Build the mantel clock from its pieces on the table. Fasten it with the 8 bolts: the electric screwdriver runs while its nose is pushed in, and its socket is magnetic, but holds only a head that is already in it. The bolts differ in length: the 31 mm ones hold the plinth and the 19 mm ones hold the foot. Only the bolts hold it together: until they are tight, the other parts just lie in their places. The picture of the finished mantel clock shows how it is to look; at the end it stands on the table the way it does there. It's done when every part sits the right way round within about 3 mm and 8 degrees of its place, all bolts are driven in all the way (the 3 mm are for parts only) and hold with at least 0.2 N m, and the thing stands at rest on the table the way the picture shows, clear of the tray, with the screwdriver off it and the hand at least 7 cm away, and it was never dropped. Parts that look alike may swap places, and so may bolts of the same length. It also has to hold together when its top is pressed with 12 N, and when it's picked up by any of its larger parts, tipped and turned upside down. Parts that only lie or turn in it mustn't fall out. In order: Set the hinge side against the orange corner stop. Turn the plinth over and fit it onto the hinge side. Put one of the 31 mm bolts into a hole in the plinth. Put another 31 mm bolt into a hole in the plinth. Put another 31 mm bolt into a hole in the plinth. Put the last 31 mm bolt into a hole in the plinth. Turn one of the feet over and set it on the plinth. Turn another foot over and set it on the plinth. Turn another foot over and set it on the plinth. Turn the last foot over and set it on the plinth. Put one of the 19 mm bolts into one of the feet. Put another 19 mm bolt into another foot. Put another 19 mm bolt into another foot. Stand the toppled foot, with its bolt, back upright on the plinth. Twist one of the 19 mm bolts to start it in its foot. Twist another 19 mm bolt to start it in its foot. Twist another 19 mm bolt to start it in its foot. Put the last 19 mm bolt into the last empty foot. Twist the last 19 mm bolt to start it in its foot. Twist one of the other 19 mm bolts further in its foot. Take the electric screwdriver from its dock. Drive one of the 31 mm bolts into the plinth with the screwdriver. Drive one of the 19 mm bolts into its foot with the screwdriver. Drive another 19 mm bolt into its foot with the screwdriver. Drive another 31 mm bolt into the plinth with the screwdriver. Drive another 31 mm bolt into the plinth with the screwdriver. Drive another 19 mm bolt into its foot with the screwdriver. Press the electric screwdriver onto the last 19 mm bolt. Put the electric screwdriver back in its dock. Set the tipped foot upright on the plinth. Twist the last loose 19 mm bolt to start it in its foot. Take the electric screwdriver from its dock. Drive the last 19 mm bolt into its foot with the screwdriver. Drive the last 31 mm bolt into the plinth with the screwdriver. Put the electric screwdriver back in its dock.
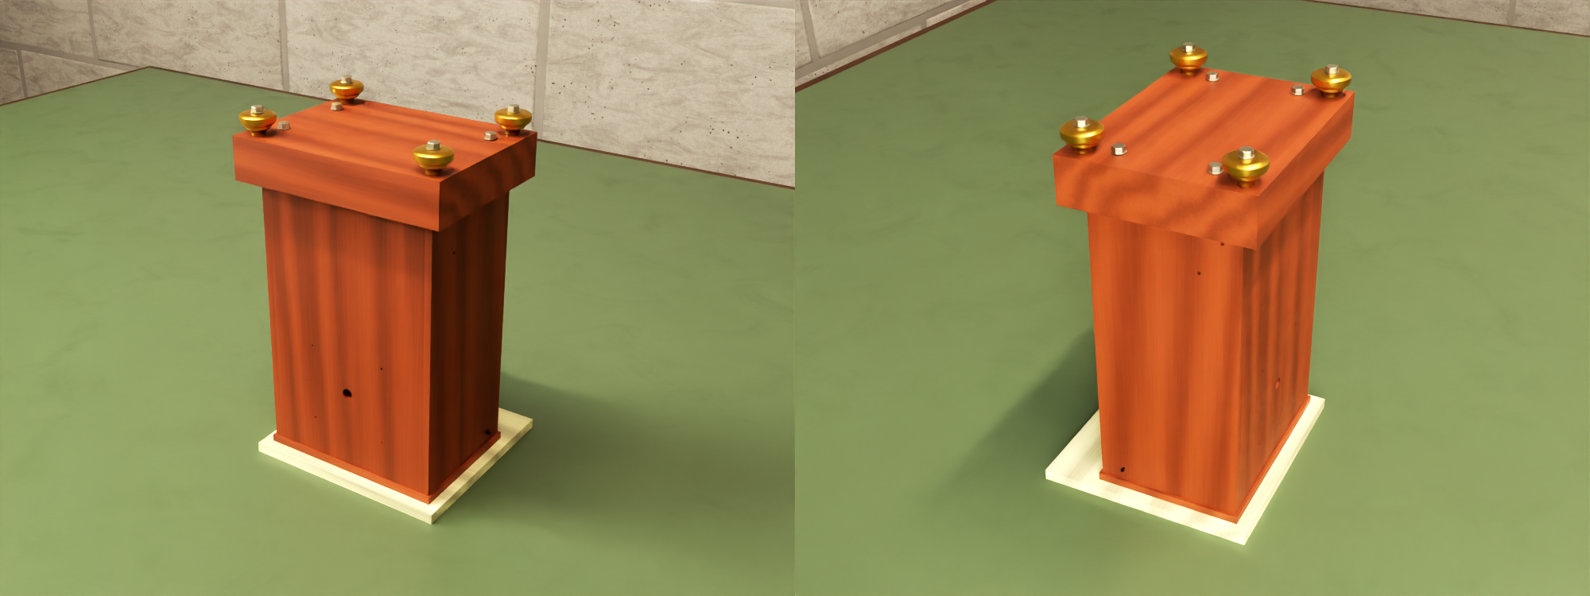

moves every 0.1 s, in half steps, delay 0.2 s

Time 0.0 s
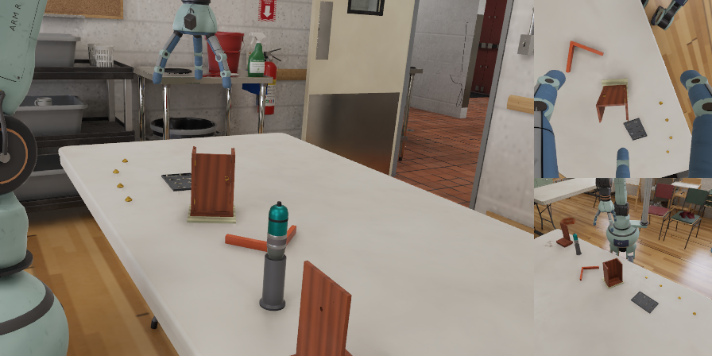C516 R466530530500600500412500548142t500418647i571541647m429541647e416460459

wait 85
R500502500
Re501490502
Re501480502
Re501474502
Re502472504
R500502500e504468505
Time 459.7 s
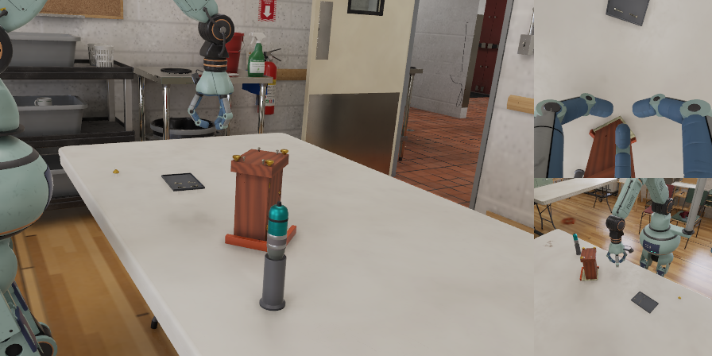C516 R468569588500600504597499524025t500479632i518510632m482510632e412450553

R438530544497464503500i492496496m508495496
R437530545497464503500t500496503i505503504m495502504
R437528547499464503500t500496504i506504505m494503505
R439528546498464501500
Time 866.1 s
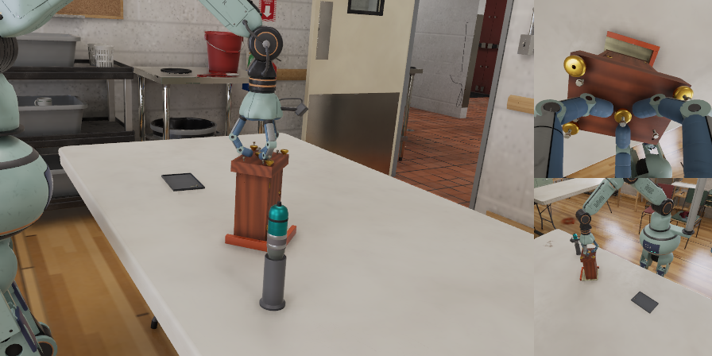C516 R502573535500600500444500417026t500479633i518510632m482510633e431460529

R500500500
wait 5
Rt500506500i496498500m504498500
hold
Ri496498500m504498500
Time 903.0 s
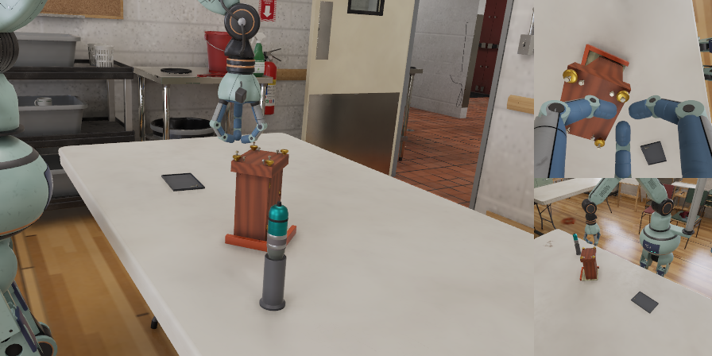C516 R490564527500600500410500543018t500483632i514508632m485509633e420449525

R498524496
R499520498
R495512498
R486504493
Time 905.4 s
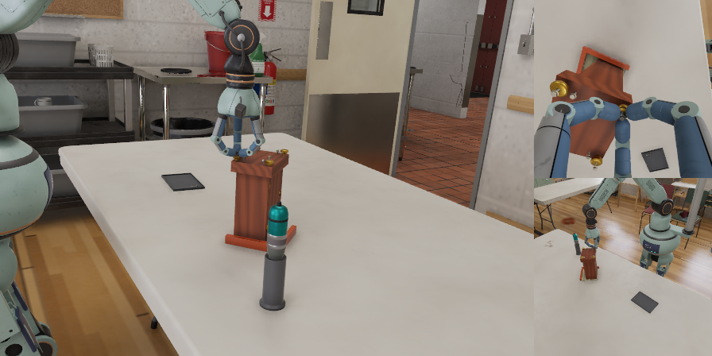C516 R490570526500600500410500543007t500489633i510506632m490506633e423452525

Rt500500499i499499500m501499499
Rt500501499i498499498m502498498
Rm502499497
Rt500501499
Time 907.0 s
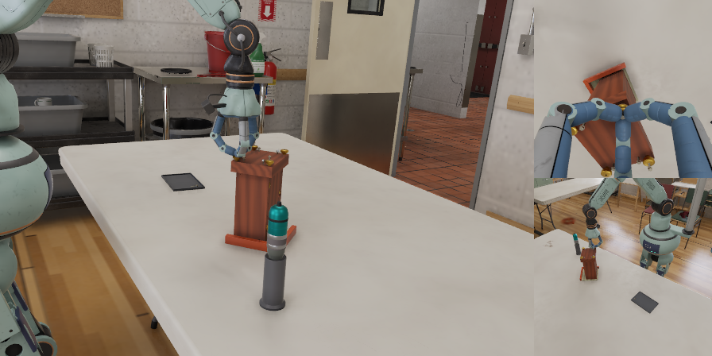C516 R490570526500600500488500599004t500490632i509505632m492505632e423452525

R500500500500598500500
R500502500500598500500
R500502500500600500500
R500500500500600500500
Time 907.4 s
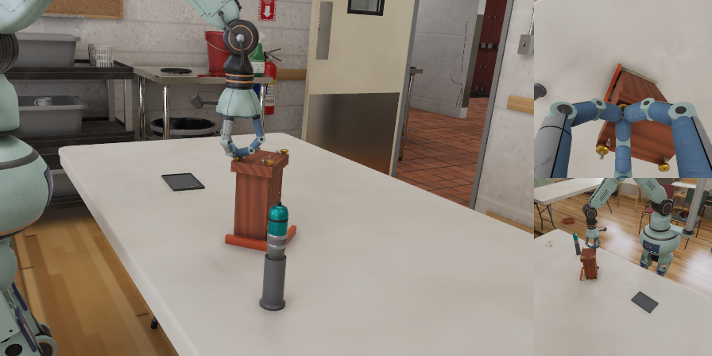C516 R490570526500600500559500580004t500490632i509505632m492505632e423452525

R500500500500598500500
R500500500502600499500
R500500500502598499500
R500500500500600500500
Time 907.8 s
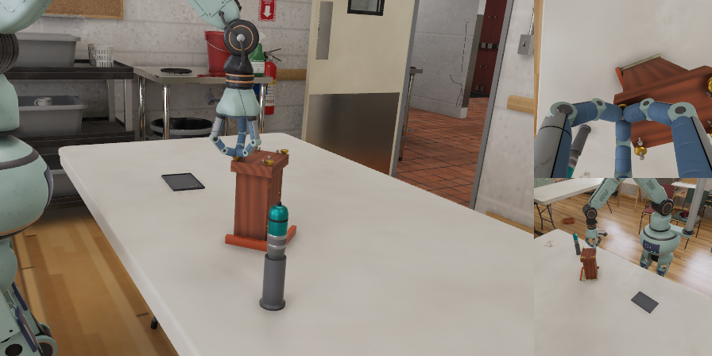C516 R490570526500600500599500517002t500490632i508505632m493504632e423452525

R500500500500600500500
R500500500500598500500
R500502500500598500500
R500502500500598500500
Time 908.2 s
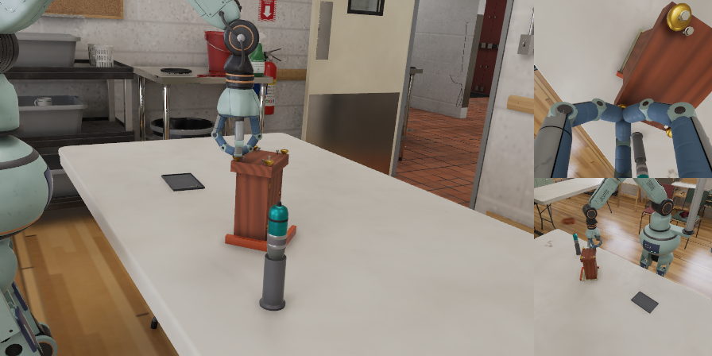C516 R490570526500600499583500444002t500491632i508505632m493504631e423452525

R500500500502600499500
R500500500502600499500
R500502500500574500500
R500502500500532500500
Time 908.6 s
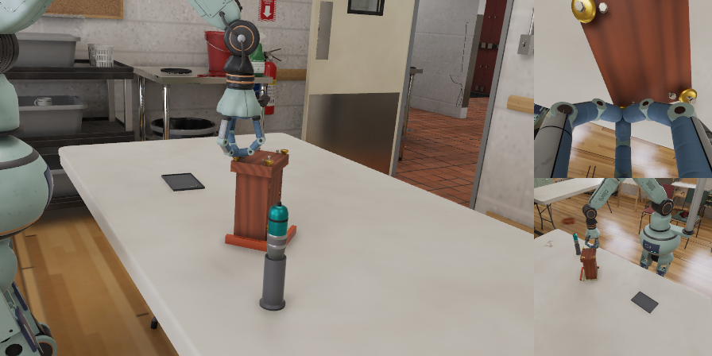C516 R490570526500600500522500402002t500491632i508505632m493504631e423452525

Ri501500500m499500500
Rt500496501i503502501m496502501
Rt500493501i506503501m493504501
Rt500493501i507504501m493504501
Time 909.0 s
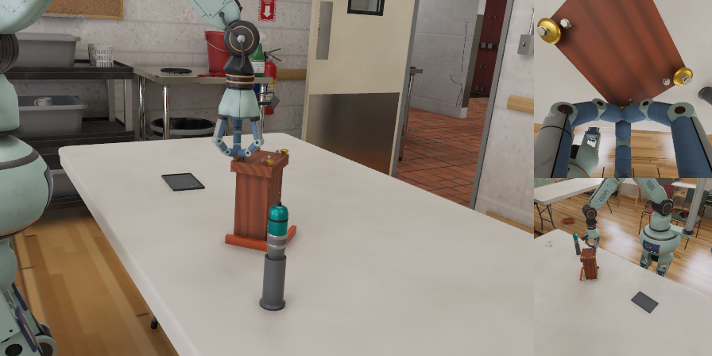C516 R490570526500600500508500400003t500490632i508505632m492505631e423452525

Rt500494501i506504501m494503501
hold
R500498500t500499500i501501500m499501500
hold
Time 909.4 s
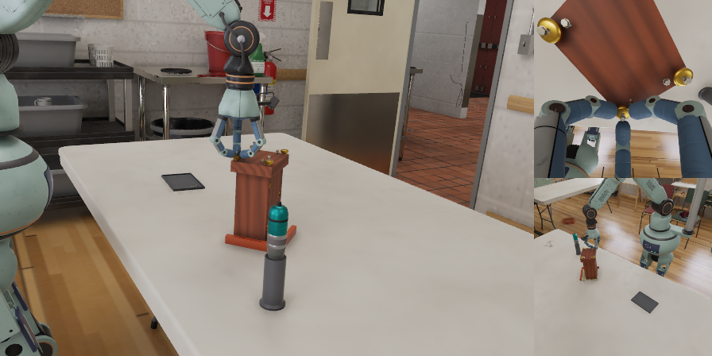C516 R490570526500600500508500400018t500483633i515509633m485508633e423452525

R500496500
R500492500
R500488500
R500484500
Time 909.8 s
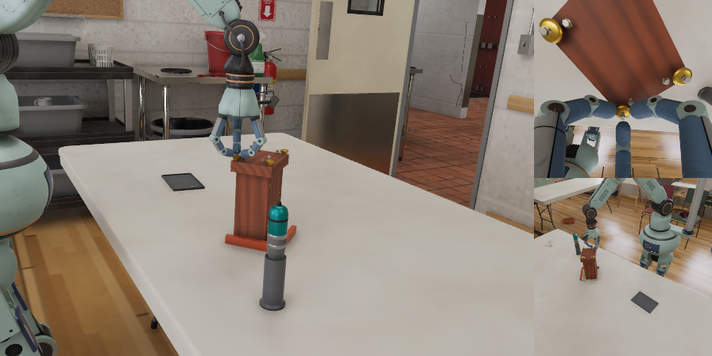C516 R490569526500600500508500400019t500482633i515509633m485509632e423452525

R500480500
R500476500
R500476500
R500478500
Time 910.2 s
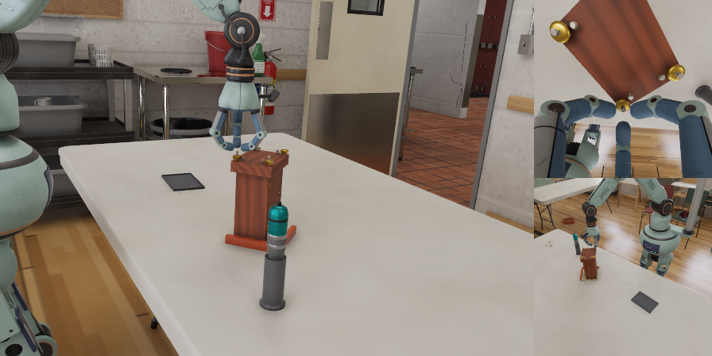C516 R490565526500600500508500400019t500482633i515509633m485509632e421450525

R502484499
R502492499
hold
hold
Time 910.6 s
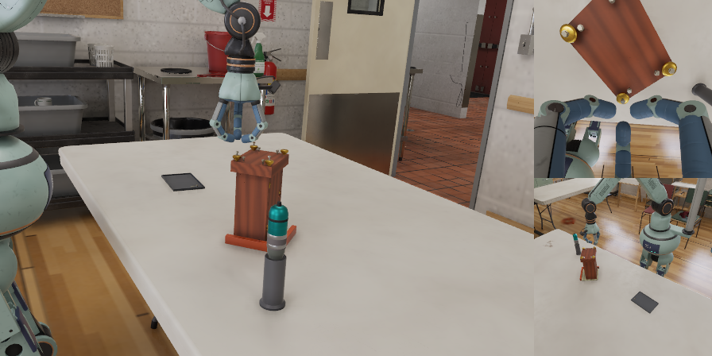C516 R490562526500600500508500400019t500482633i515509633m485509632e420448524

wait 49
R500500500498482501500
R503500501498448501500
R506500499500426500500
R511500495500418500500
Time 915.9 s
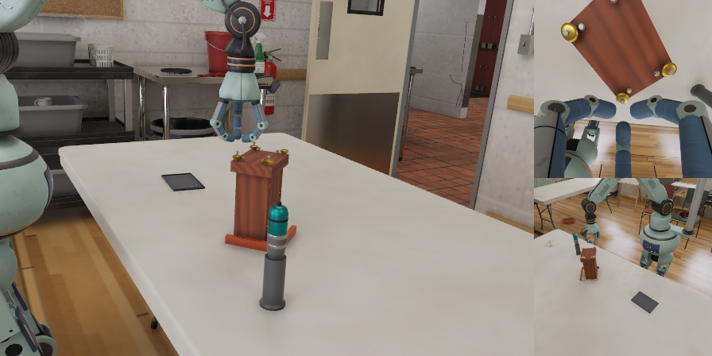C516 R490562526499600499519499402019t500482633i515509633m485509632e420449525

R515500494500418500500
R517500495500416500500
R520500496500418500500
R520500496500418500500
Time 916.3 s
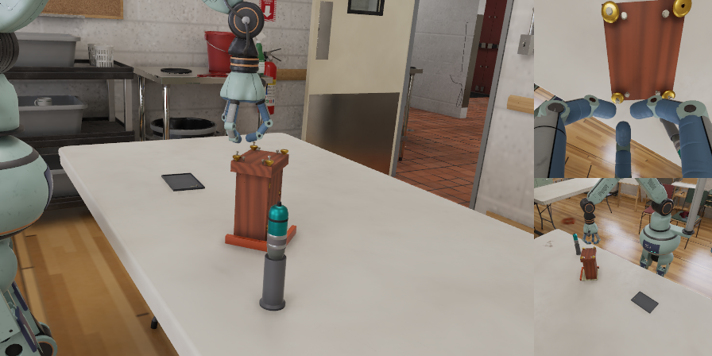C516 R493562525500600499573500432019t500482633i515509633m485509632e421450524

R524500494500418500500
R523500492500418500500
R525502492500418500500
R525500493500416500500
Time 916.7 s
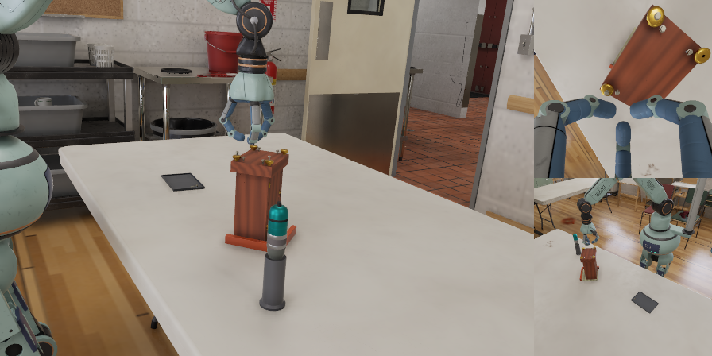C516 R498562523500600500599500488019t500482633i515509633m485509632e424453523

R525502493500416500500
R523502492500418500500
R521500493500418500500
R522500495500420500500
